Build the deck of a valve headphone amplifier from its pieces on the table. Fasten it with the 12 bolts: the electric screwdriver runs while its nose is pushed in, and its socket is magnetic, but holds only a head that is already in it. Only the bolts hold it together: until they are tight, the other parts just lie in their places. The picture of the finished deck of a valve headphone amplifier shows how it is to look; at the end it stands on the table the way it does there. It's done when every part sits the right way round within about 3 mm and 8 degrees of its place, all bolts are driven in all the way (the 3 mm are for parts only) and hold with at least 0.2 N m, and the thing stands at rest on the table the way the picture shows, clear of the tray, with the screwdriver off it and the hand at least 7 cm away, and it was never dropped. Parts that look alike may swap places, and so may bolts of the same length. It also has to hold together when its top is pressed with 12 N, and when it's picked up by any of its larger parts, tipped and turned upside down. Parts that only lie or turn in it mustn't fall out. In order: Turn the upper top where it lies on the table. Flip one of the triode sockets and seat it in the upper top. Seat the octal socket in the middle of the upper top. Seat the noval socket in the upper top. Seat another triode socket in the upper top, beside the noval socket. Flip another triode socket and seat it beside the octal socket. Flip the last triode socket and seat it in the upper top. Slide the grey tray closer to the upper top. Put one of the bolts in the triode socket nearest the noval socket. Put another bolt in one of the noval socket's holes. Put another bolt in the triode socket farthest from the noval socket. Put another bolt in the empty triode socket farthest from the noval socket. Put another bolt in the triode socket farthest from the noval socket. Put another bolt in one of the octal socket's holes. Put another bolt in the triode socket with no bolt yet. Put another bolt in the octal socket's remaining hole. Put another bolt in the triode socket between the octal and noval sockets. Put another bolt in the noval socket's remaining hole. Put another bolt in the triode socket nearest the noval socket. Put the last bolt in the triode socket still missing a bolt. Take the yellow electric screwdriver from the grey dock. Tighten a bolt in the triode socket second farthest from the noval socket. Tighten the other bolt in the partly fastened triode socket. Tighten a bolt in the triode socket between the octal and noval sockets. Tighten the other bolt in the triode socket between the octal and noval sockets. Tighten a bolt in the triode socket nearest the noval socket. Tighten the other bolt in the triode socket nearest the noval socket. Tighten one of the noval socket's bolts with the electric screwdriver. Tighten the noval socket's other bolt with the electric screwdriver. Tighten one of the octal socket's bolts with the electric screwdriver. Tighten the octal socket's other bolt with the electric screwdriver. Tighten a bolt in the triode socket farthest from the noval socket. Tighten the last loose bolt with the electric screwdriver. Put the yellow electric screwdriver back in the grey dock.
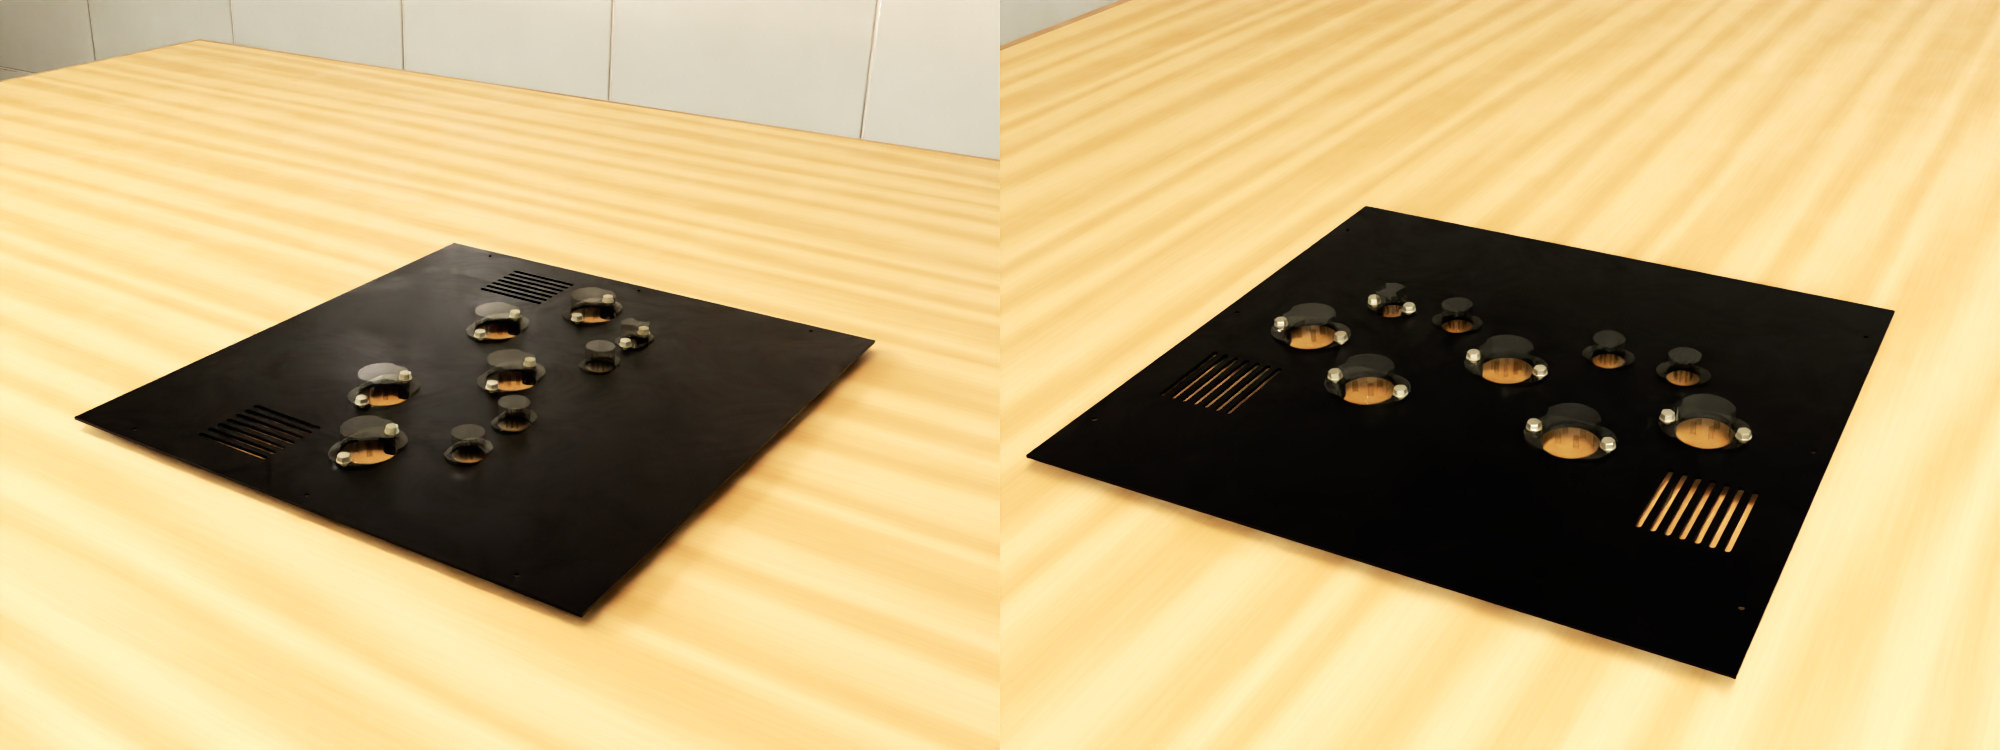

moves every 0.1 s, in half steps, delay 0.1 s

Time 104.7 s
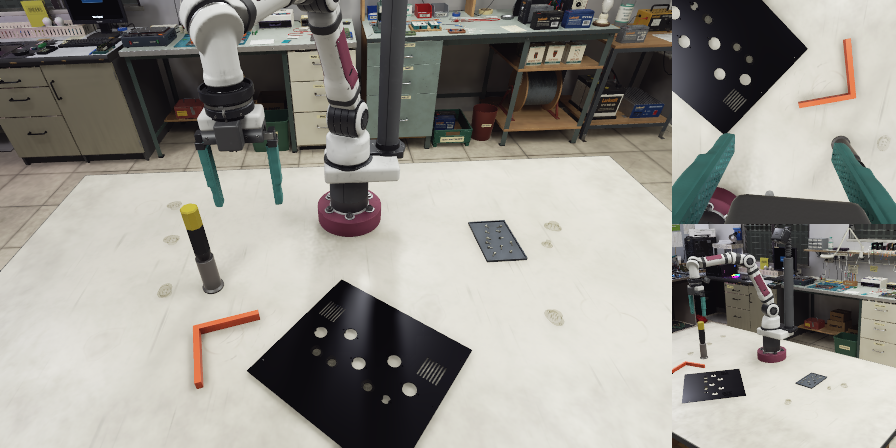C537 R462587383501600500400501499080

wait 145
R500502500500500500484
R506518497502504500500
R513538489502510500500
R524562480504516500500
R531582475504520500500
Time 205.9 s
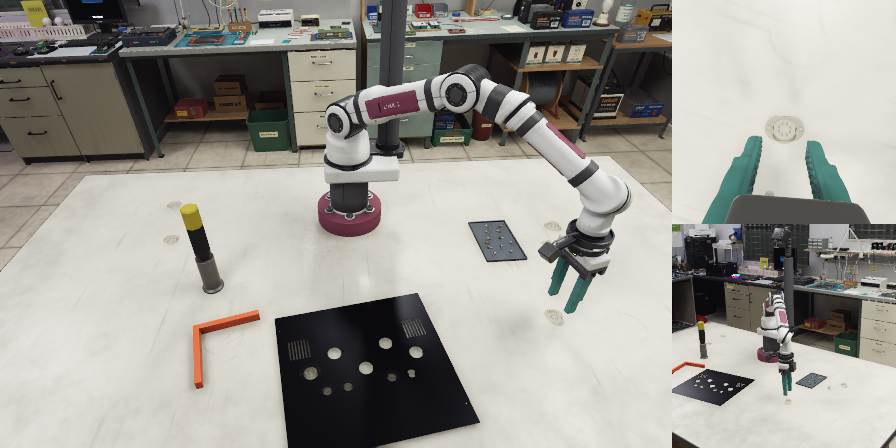C537 R603656386502600501527500404036

R500510500
R500502500500500500500
hold
hold
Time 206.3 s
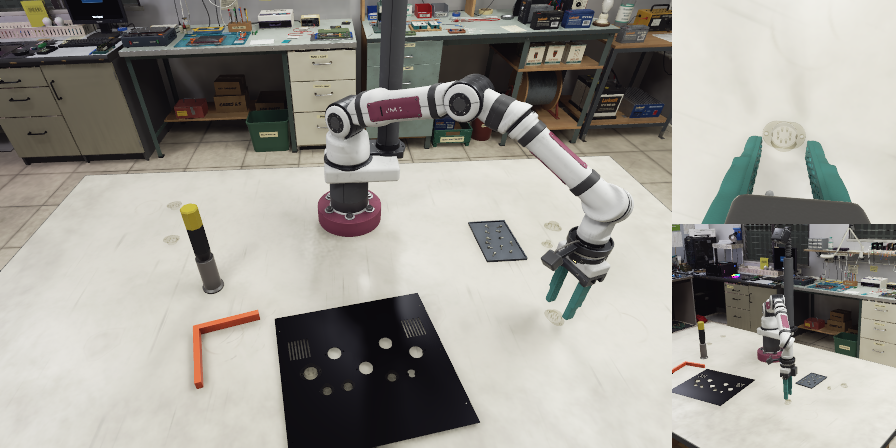C537 R603659386500600500530500405036

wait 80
R500498500
R500482500
R500462500500500500540
R500442500500502500540
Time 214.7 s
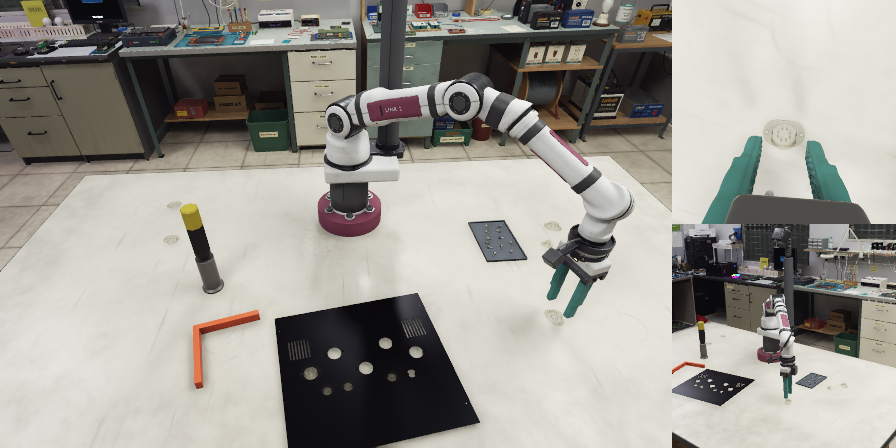C537 R603657386500600500530500405036

R500434502500506500540
R500468502500506500529
R500514500
R498528500
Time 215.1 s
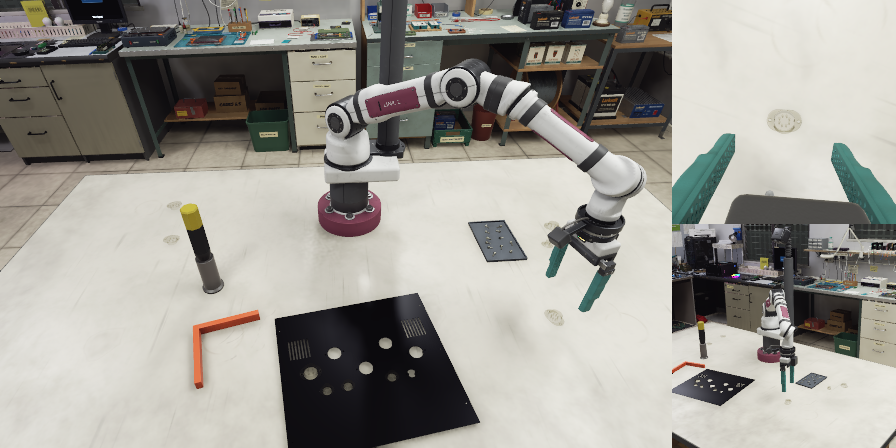C537 R603648386500600500527500404080

R500514500
R500502500
hold
hold
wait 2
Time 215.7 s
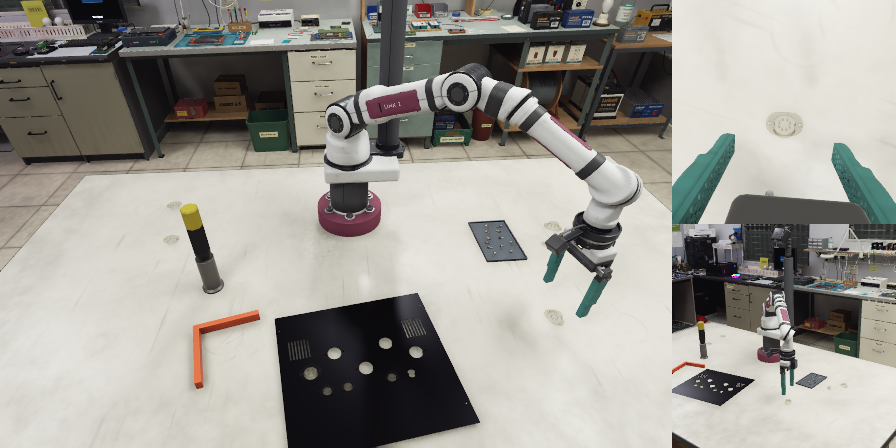C537 R603651386500600500527500404080

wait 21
R500506500500498500460
R500520500500496500460
R500534500500496500460
R500540498500496500464
R500536498
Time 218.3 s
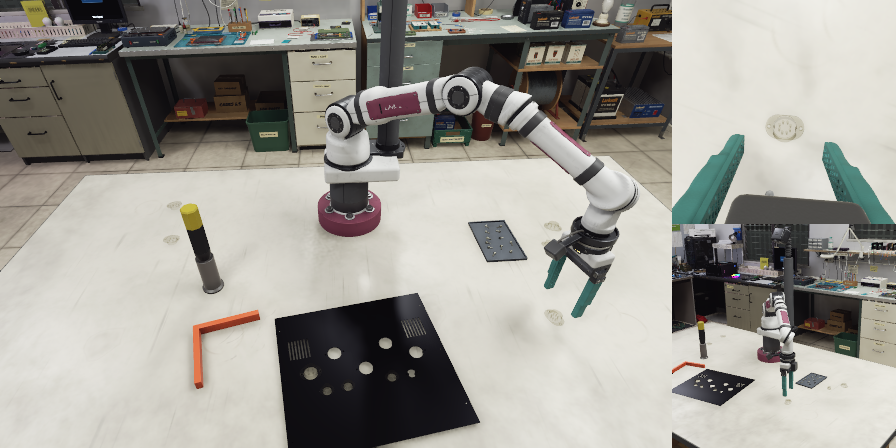C537 R603655386500600500529500404057

R500522500
hold
hold
hold
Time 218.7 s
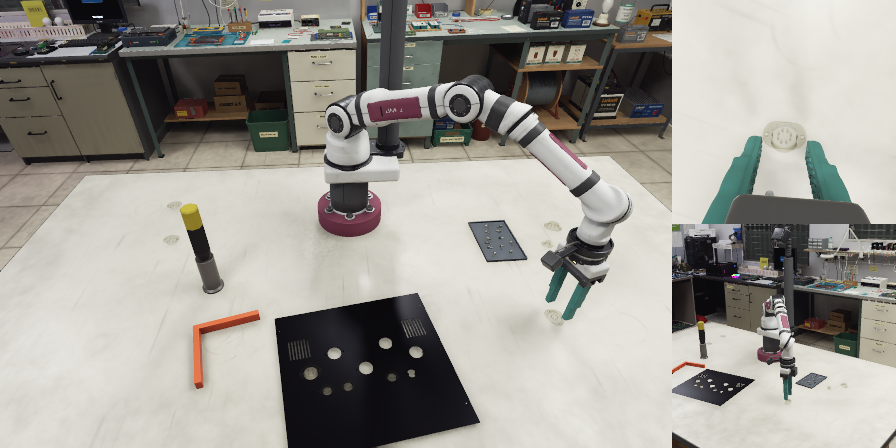C537 R603659386500600500530500405036

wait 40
R500508500
R500518500
R498524500
R498522500
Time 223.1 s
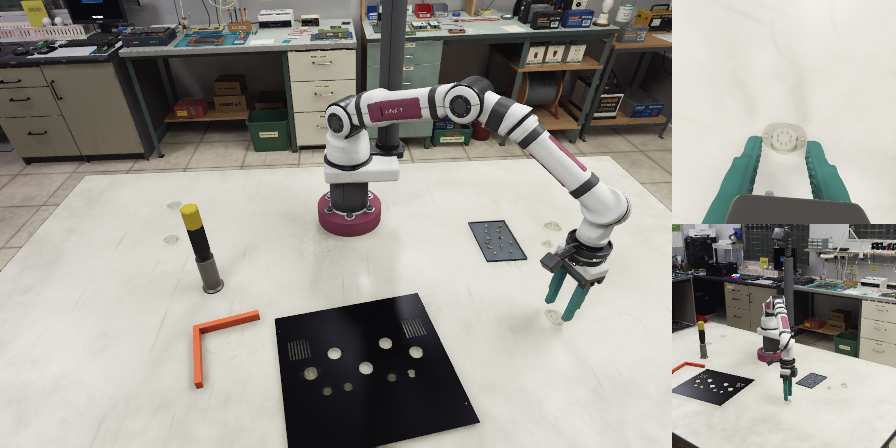C537 R603661386500600500530500405036

R500518500
R500514498
R500510500
hold
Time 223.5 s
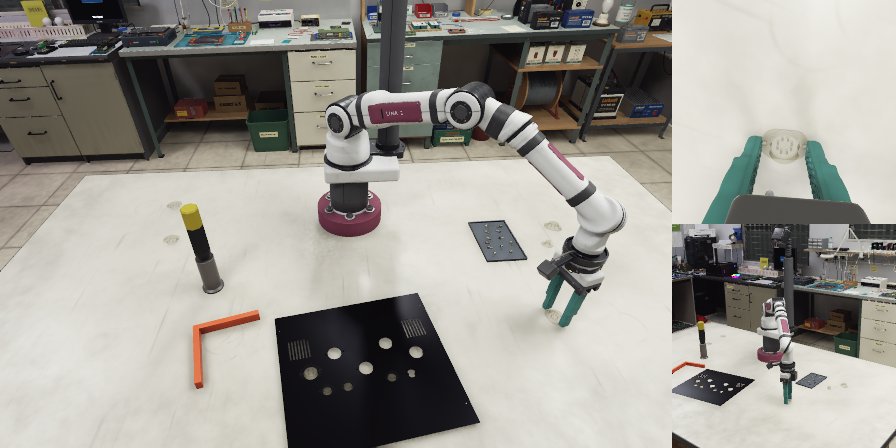C537 R603665386500600500530501405036

R500502500
hold
R500500500498500500464
hold
R500500500500500500500
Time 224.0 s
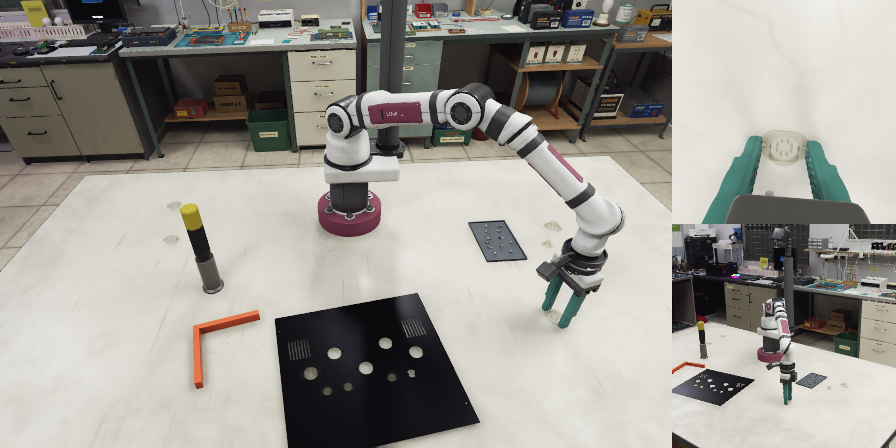C537 R603666386500600500530500404036

hold
hold
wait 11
R500498500
R500480498
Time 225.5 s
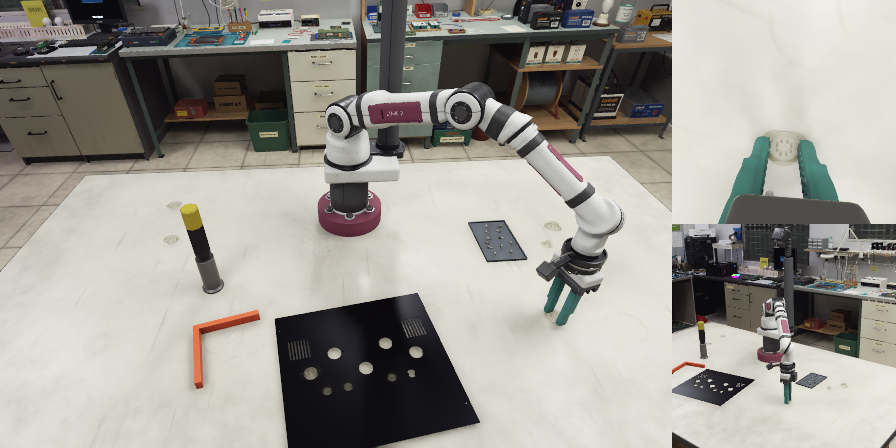C537 R603666386500600500530500404023

R494460497500502500500
R469446491502514502500
R439446484502526502500
R414458478504538502500
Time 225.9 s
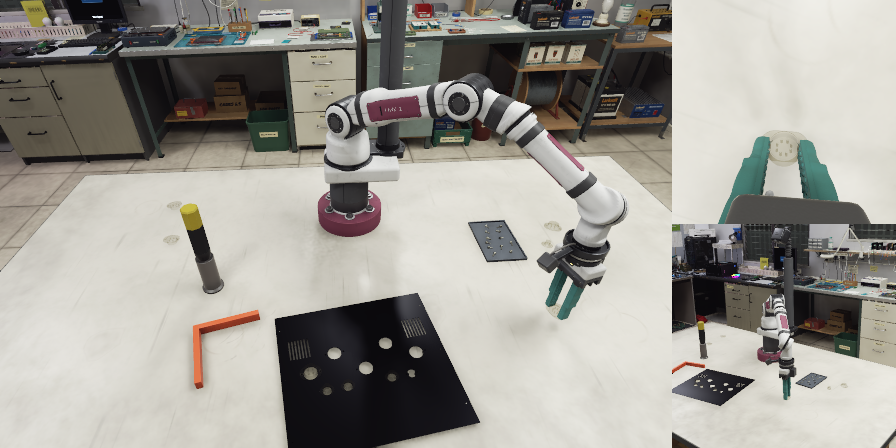C537 R601659385500600500526500403023

R398472474504544502500
R392482470502550502500
R389486467500552502500
R391488467500552502500
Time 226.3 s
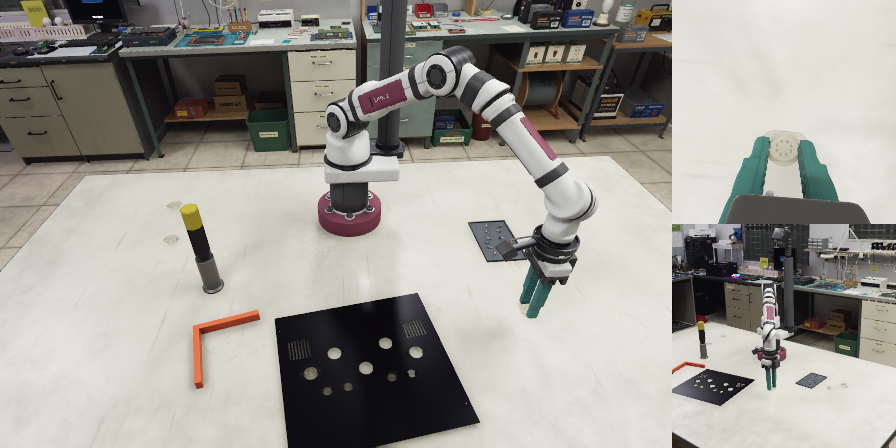C537 R582652380501600501497502400023

R392490470500554502500
R392494470498554500500
R392496470498556500500
R390500471496558500500
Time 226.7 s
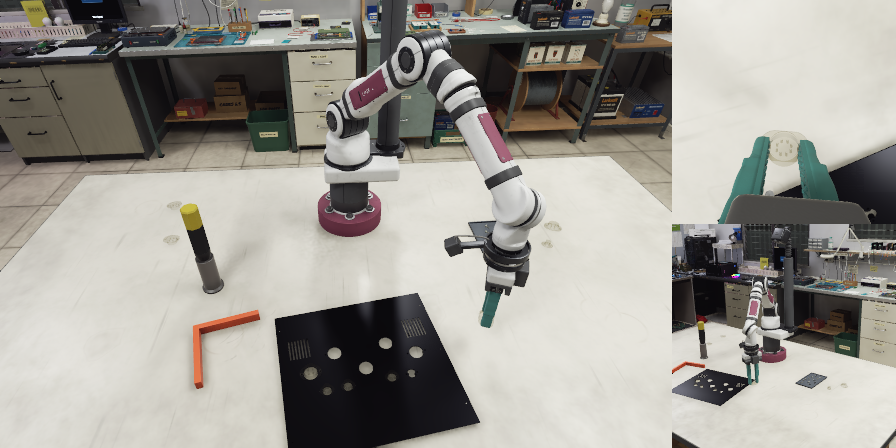C537 R560650373502600500461501408023

R388504469496558500500
R389508467494558497500
R391512467494558497500
R391514467492558497500
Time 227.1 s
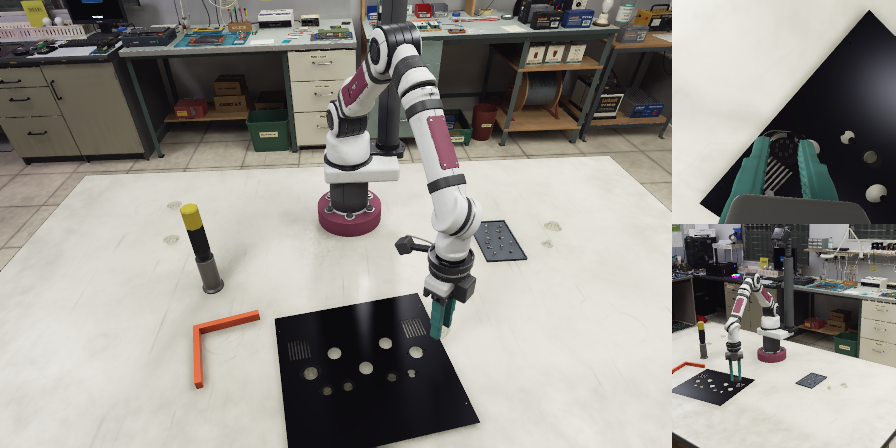C537 R537651367504600497428501431023

R393516468492556497500
R394522470492556497500
R404528473492550499500
R431536481492536499500
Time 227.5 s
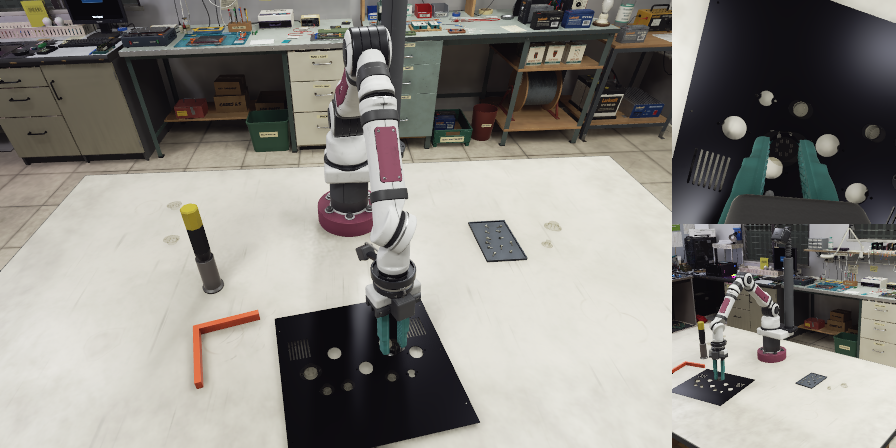C537 R516654361505599491407501464023

R463538490494520501500
R484528496
hold
hold
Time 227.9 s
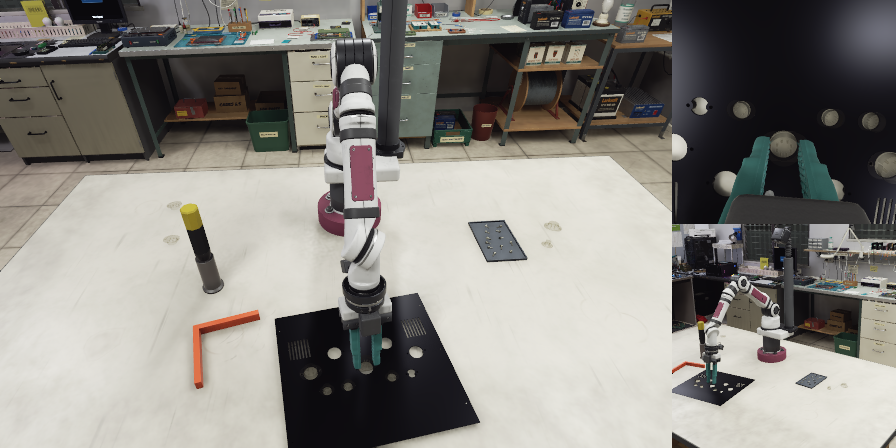C537 R506661358502599486402500481023

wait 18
R500502500
R500506502500502498500
R500510502
R500512502
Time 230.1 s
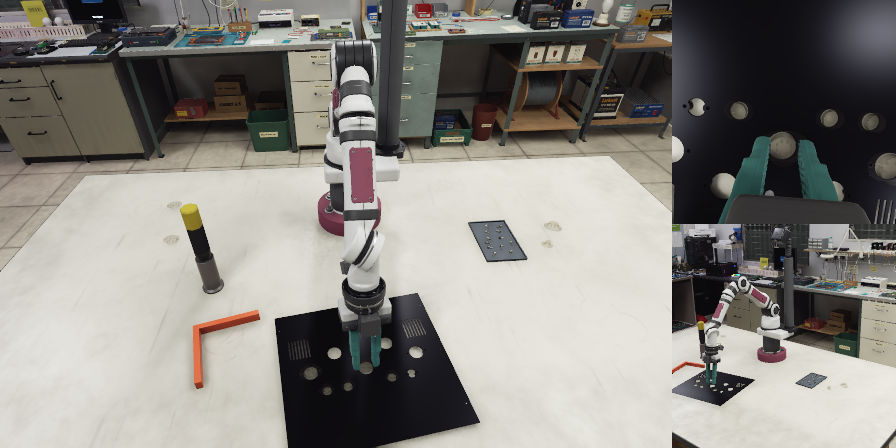C537 R506661358503599486402500481023

R500510502
R500508502
R500506502
R500504504504500502500
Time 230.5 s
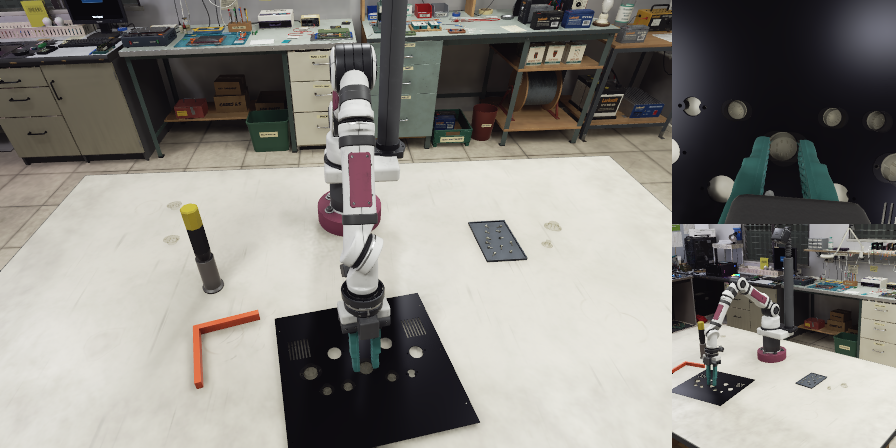C537 R506664359503599486402500482023

R497504506506500503500
R498504504508500501500
R498504504510500501500
R500504504
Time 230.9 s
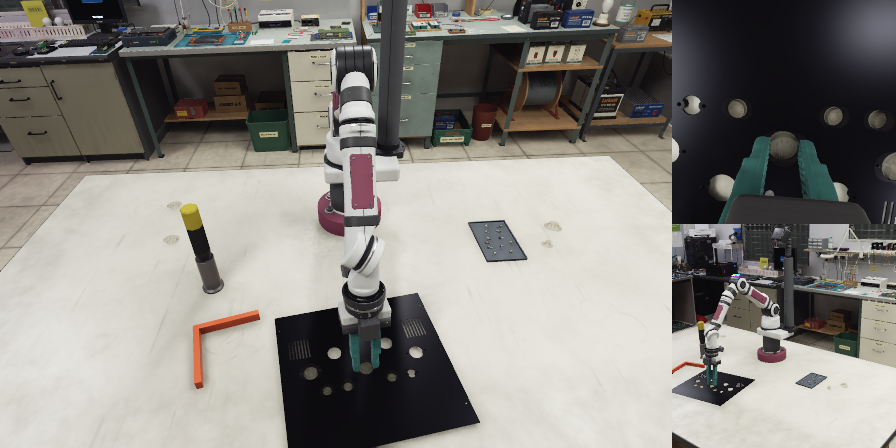C537 R506664359502599489402500482023

R502504504504500502500
hold
R502504502506500501500
R500504502510500501500
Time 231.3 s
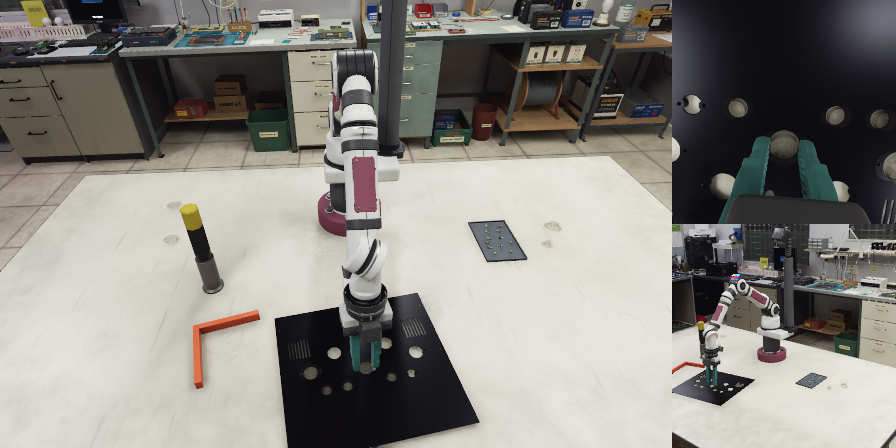C537 R506664359501600492402500482023

R500504502514500501500
hold
hold
hold
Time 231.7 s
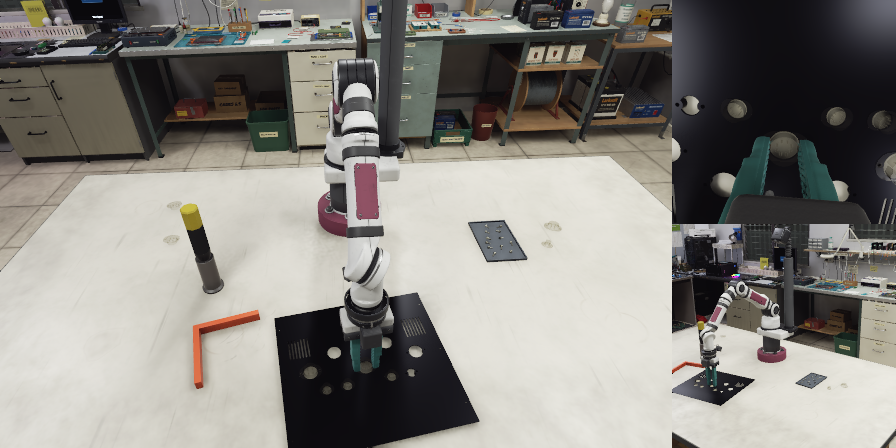C537 R506664360501600500402500482023

hold
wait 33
R500502500502500500515
R500502502502500500510
hold
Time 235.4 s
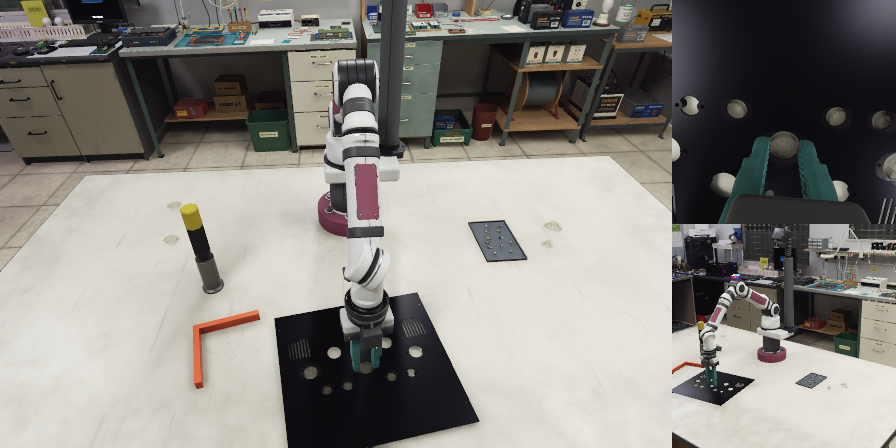C537 R506664360500600500402500482024

hold
hold
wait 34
R500490500
R500472500500500500540
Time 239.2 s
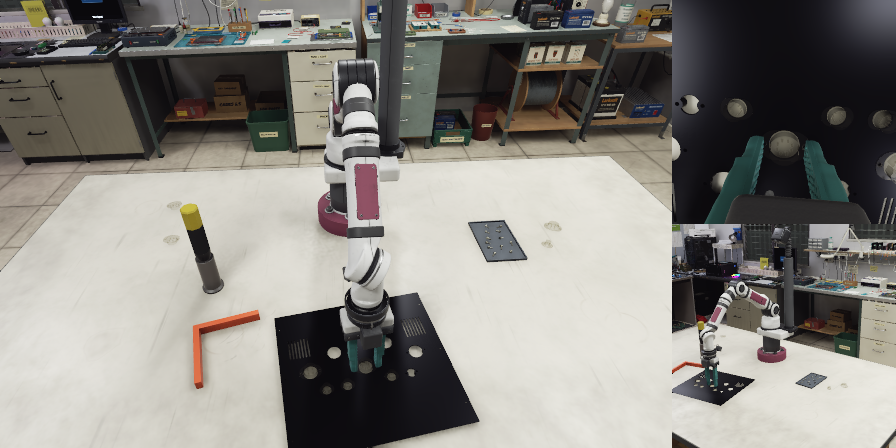C537 R506664360500600500402500482033

R513454507500496500540
R534446521504490500540
R558454540506482501540
R577466554508476501527
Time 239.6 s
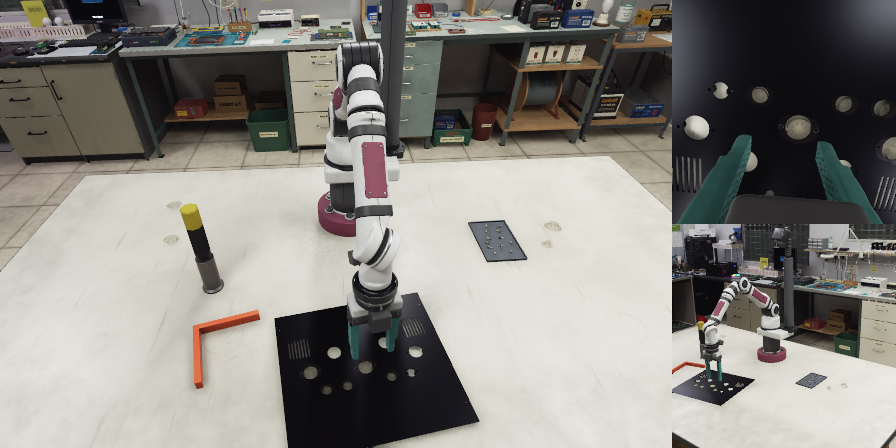C537 R511655363500600501403500477060

R588478563508472499500
R590486565508470499500
R588490565508470499500
R588490565506468499500
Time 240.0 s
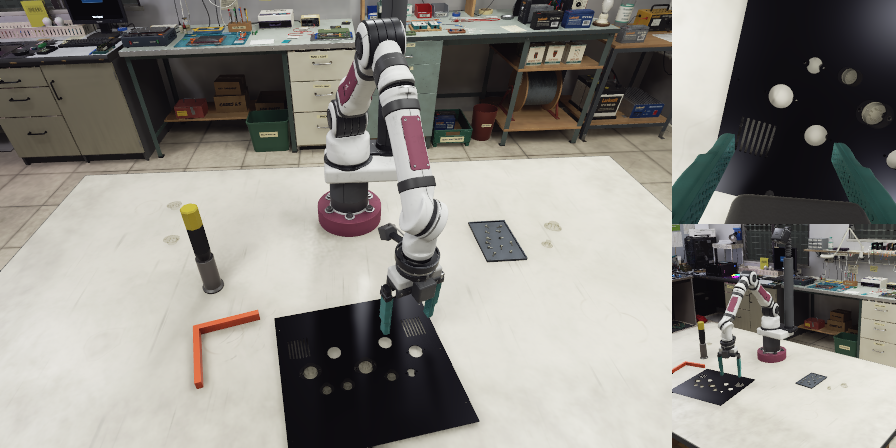C537 R528651375499600505409501458080

R588490565504468498500
R588490565504466498500
R586490564504466498500
R586490564502464498500
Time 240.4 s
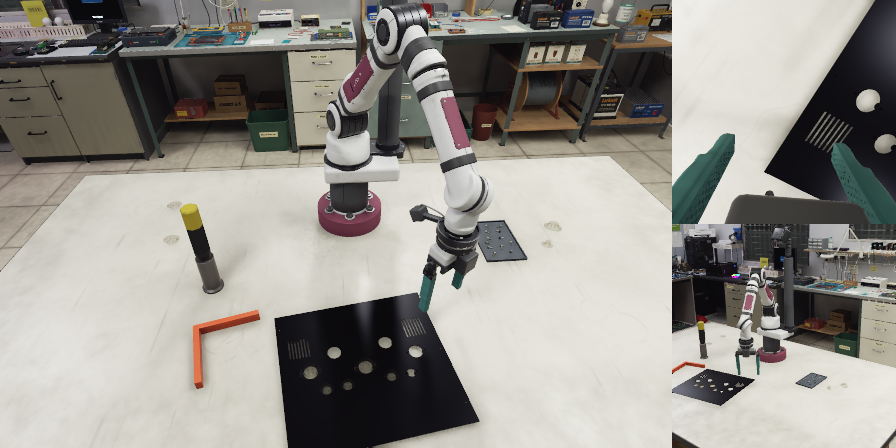C537 R546649388497600507421502439080

R586490564502464496500
R590492565502464496500
R592494565500466496500
R590496563499466494500
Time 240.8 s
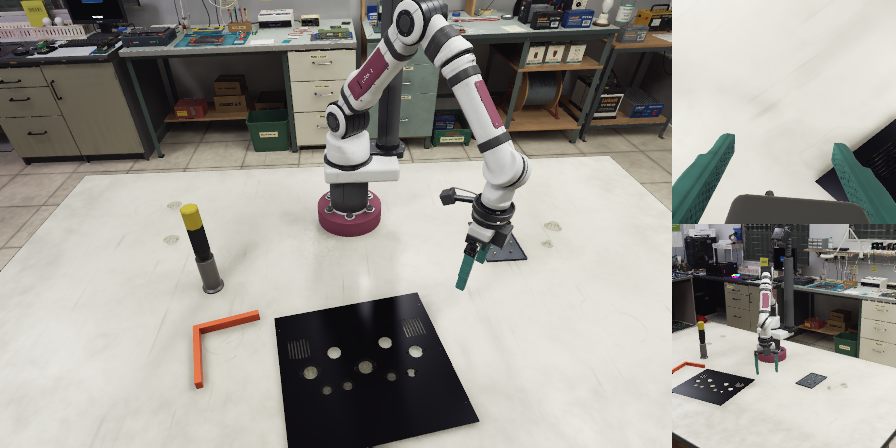C537 R563647401496600506439502421080

R590496565499466492500
R590494565499466492500
R590494565499466492500
R590496563499468492500
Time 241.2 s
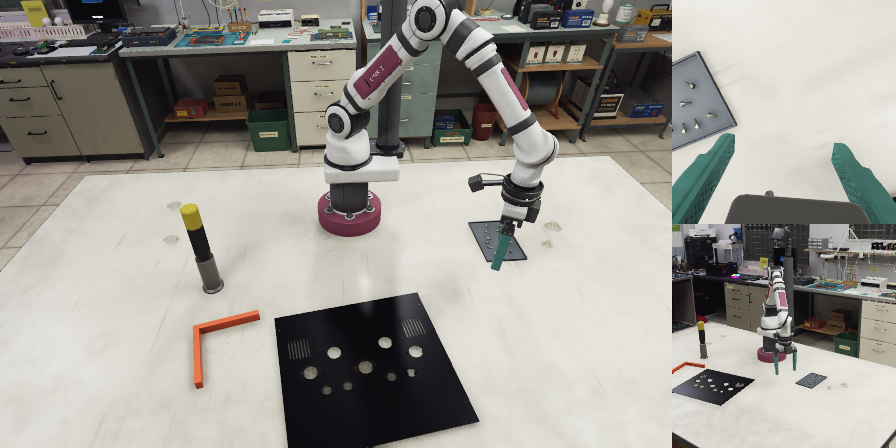C537 R581646414498600504459502409080

R588498563499470492500
R588498563497470490500
R590498563497470488500
R592500563497472488500
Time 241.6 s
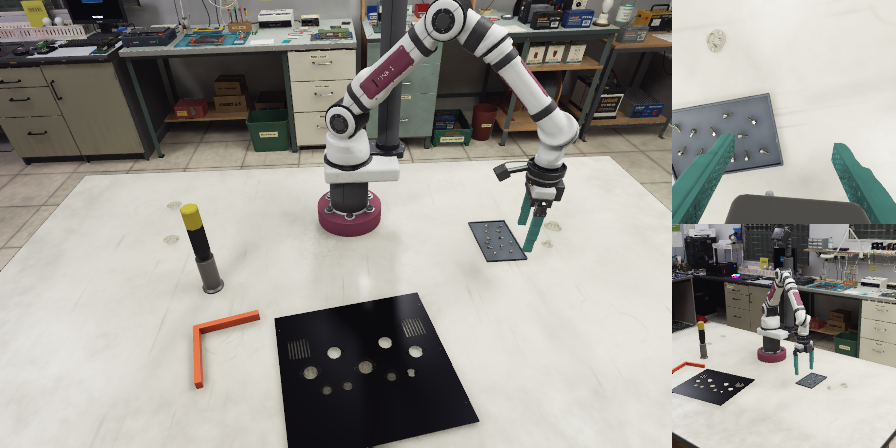C537 R599645426502600501480502402080

R588504563497474488500
R585512560497476486500
R566522548499482488500
R541530530501490492500
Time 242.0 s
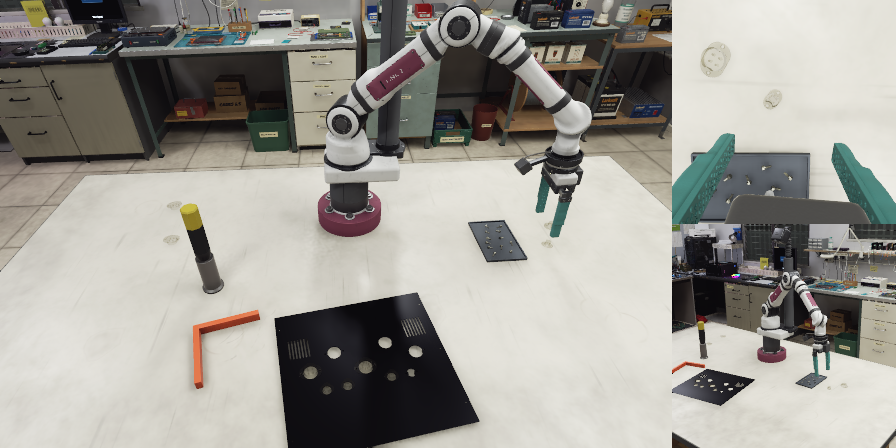C537 R616647438510600500498500400080

R519528514501494494500
R507516507
R502504502500500498500
hold
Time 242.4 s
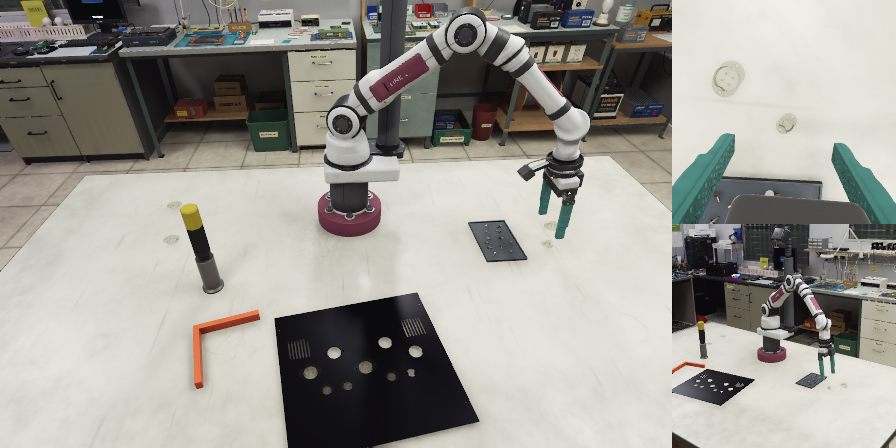C537 R620651441512599500501500400080

hold
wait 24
R500500500500500500460
R502500500502510500460
R502500500504526502460
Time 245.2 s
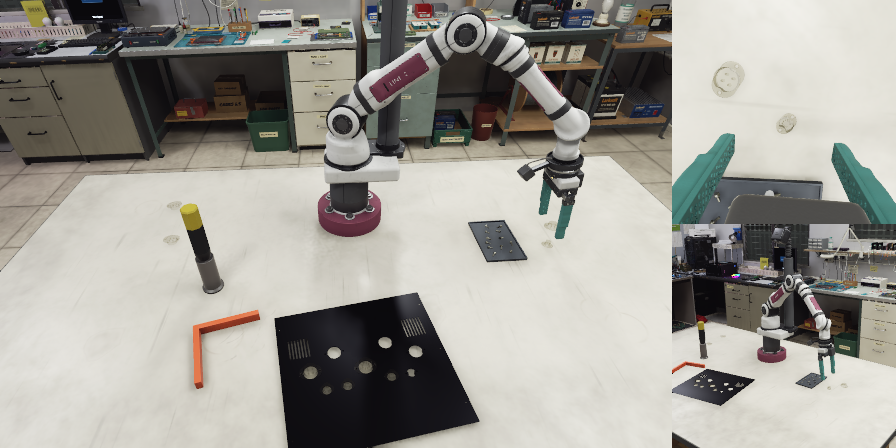C537 R620651441512599500501500400074

R502502498506544503463
R500502500506556503500
R502502498506566503500
R502500498508570505500
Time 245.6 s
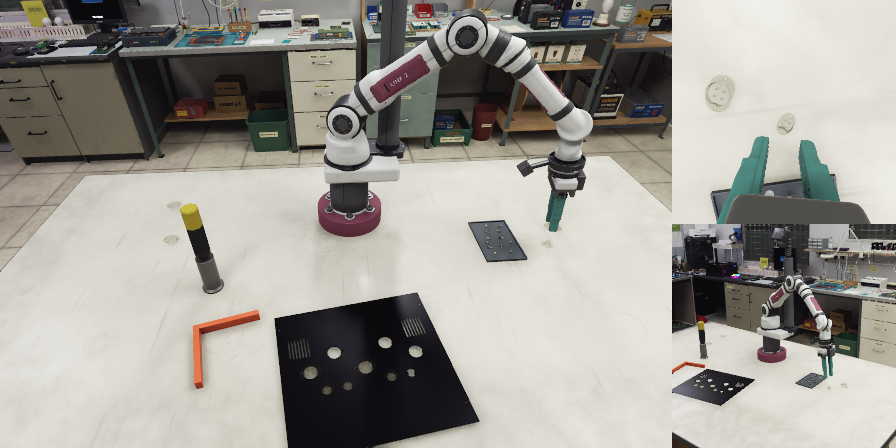C537 R620651441511599500474503404023

R502502498508572505500
R502500500506572503500
R502502500506572503500
R502502500506572505500
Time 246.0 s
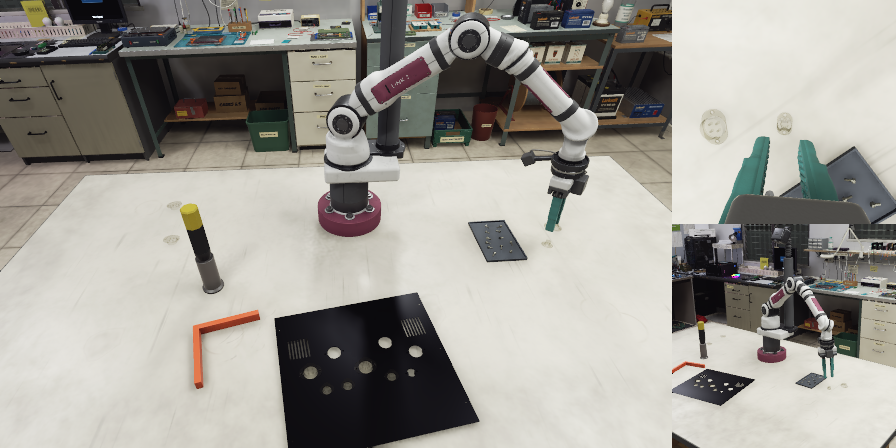C537 R620651441508600500430506429023

R502504500504572504500
R502504500504572504500
R502504498504572502500
R502506498504574502500
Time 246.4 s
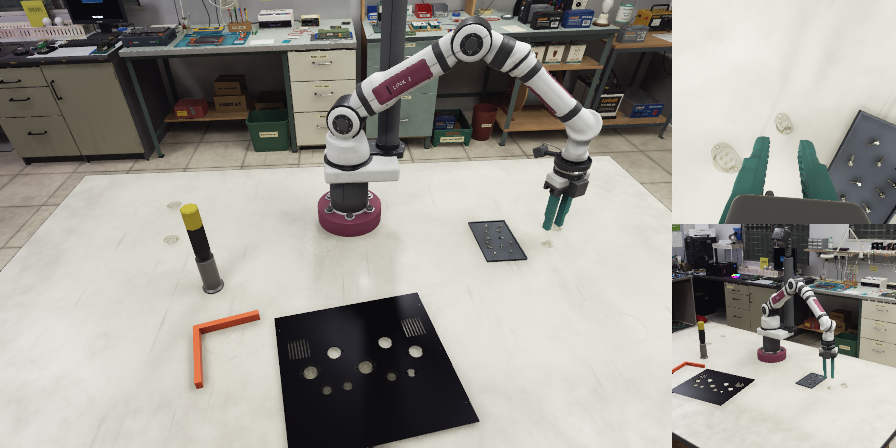C537 R621652441505600500404505472023

R502506500502572502500
R502506500502572504500
R502508500502572504500
R502514500500568502500
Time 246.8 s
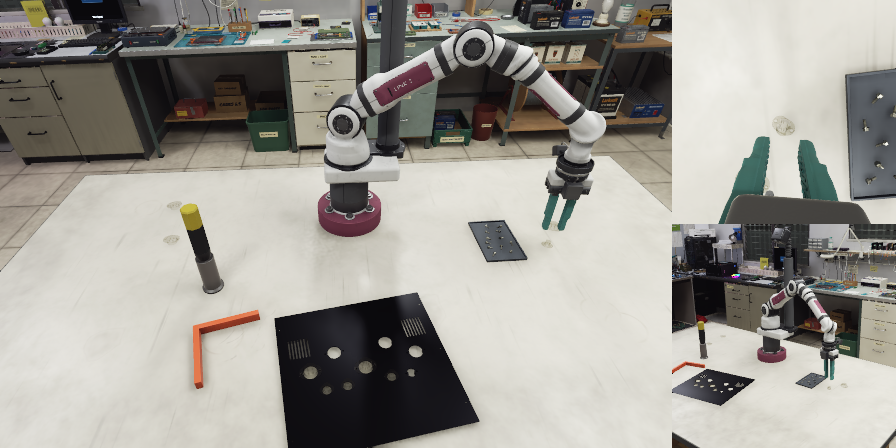C537 R621653441502600500403502523023

R500522500500552502500
R502530500500534502500
R502526500500518500500
hold
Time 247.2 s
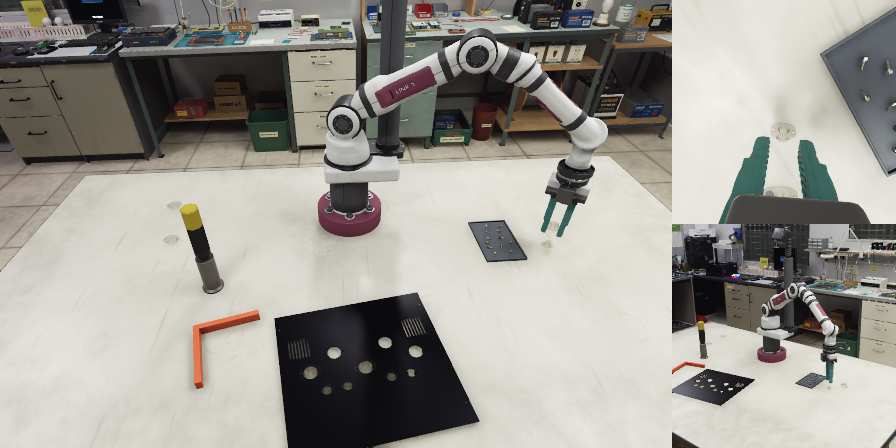C537 R622657441500600500419500558023

hold
R500500500
hold
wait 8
R500506500
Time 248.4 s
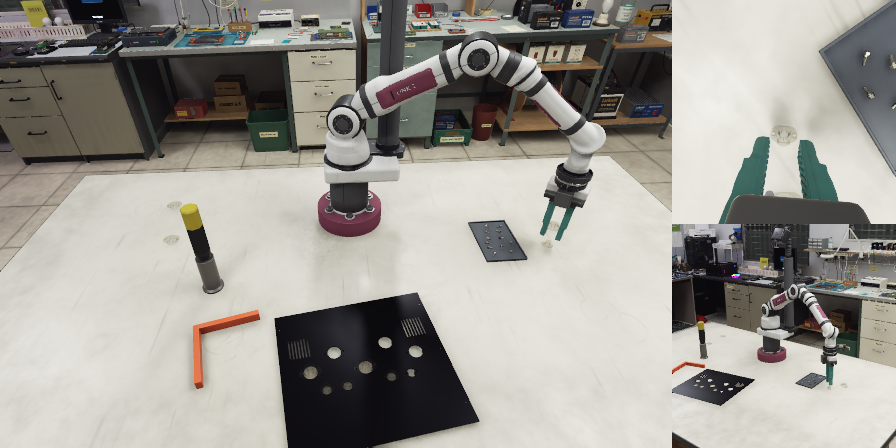C537 R622659441501600500420501560023

R500516500
R500522500500502500500
R500522500
R500518500500500500500
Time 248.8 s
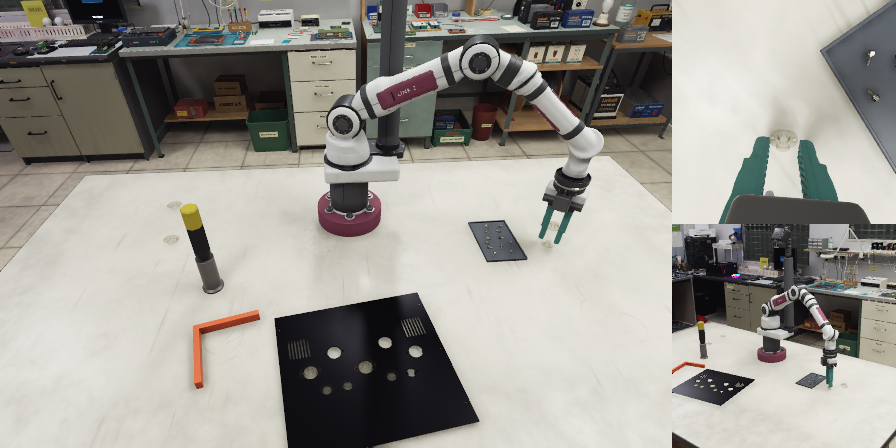C537 R622662441500600500421500561023

R500516500
R500510500
R500506500
hold
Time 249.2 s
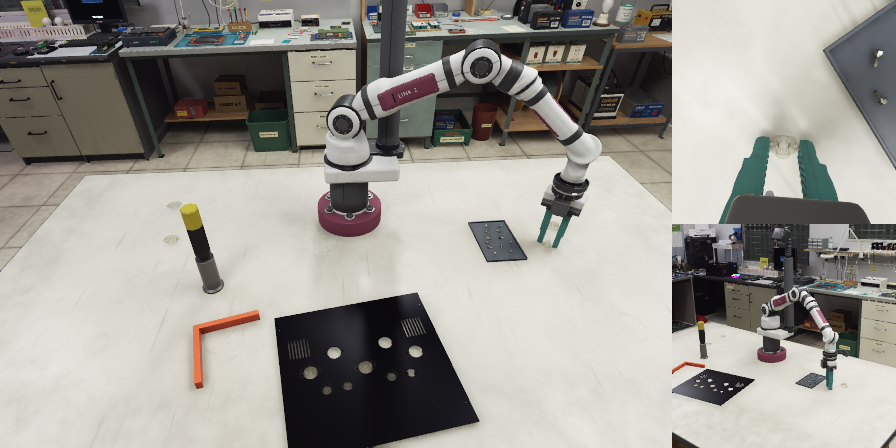C537 R622665441500600500421500561023

hold
R500500500500500500477
hold
hold
hold
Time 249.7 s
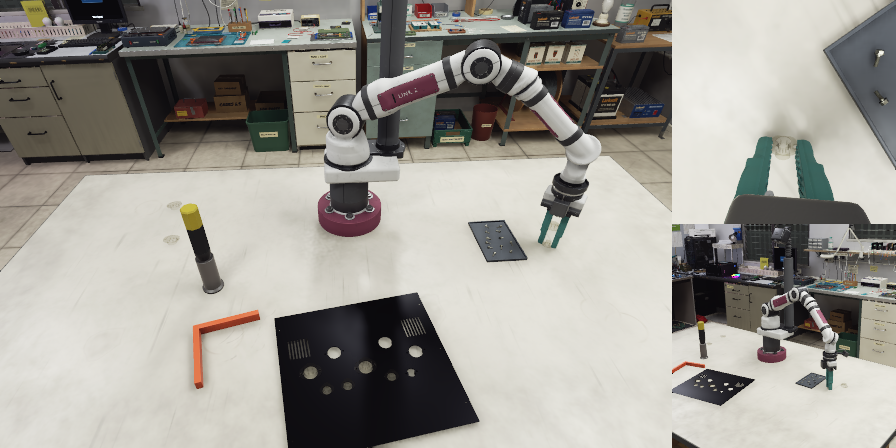C537 R622665441500600500421500561012

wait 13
R500498500
R500482500
R500464498
R484452482500494502500
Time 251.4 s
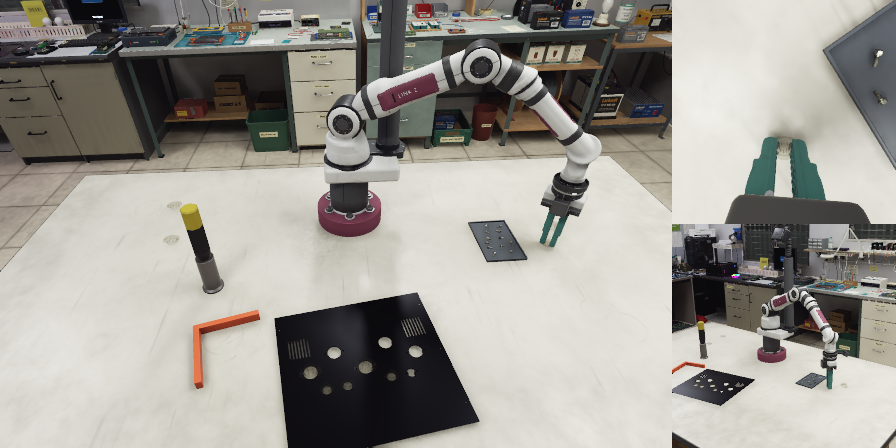C537 R622664441500600500421500561011

R459452466502488504500
R439458448502482504500
R428470437501478506500
R422480430501478506500
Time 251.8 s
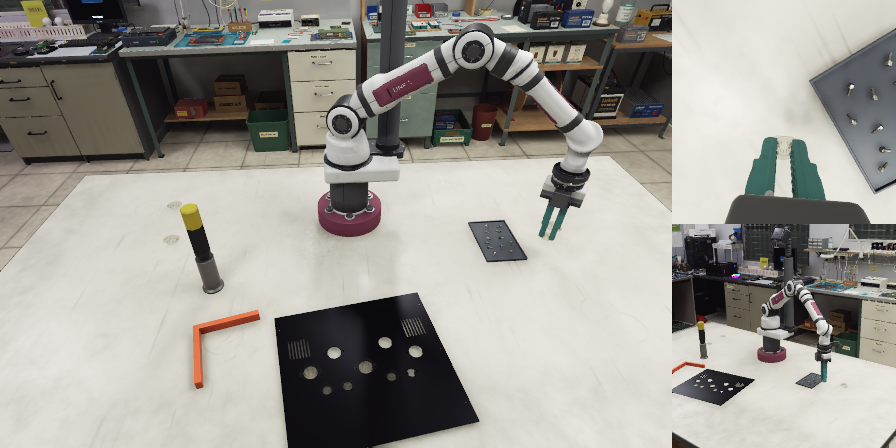C537 R615655435500600501416500555011

R422486430502478504500
R420490430502478504500
R416492432502478502500
R416492430500480502500
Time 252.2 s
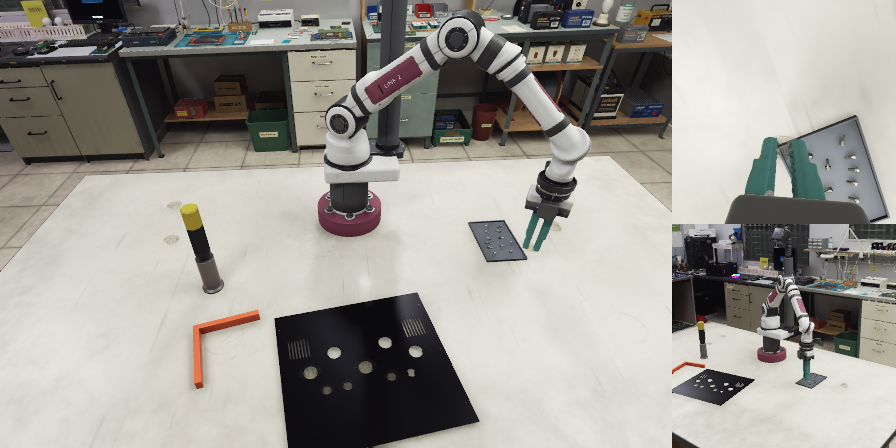C537 R599651421498600502409498541011

R418492428500482502500
R419496426500482500500
R417498424498482500500
R415500424496482500500
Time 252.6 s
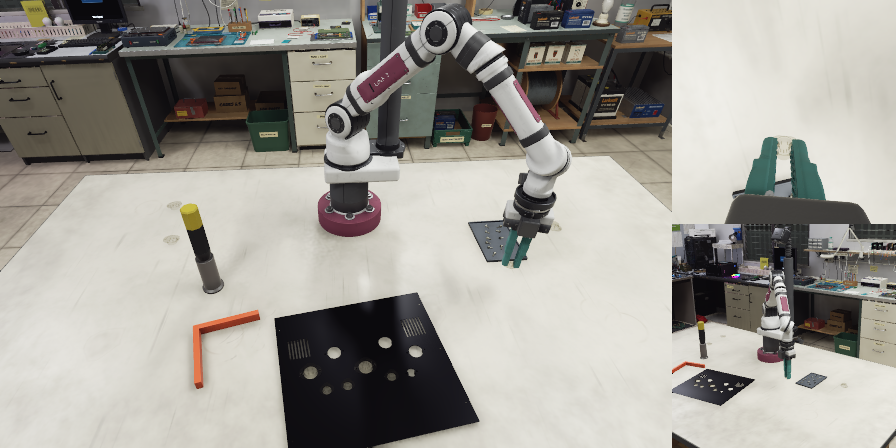C537 R583650407499600503404498528011

R415500424496482500500
R417500424496482500500
R421500422494482499500
R421504424494480499500
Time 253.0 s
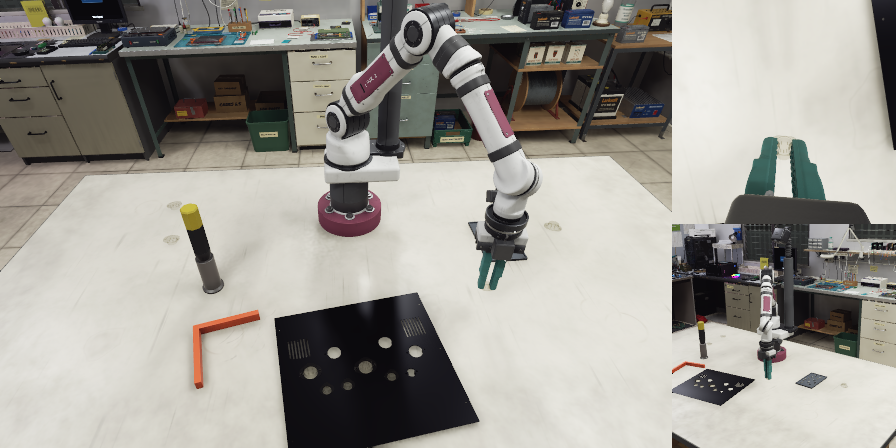C537 R566650392501600501401501516011

R420508428492480499500
R418512430492480499500
R416514428490480501500
R419514426490480501500
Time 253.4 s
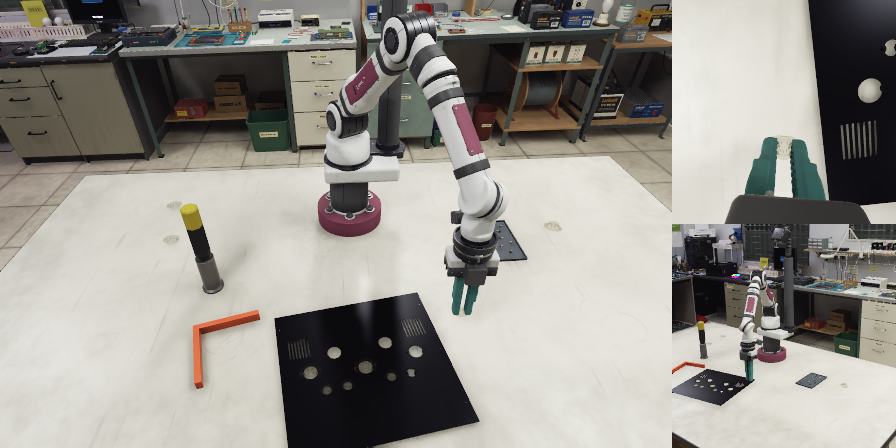C537 R550651377503600497400503502011

R422516428488480501500
R426520433488480503500
R432526437488480503500
R450532453490486503500
